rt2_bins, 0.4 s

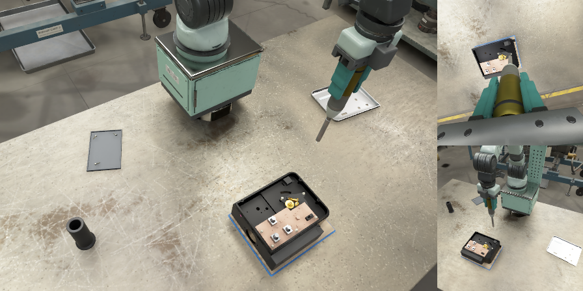R 439 -1 420, 0 0 -100, 11 99 0, 33. Camera 662 -489 829, -46 40 -80, 57 82 8

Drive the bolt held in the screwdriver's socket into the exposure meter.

0 129 128 60 128 128 128 191
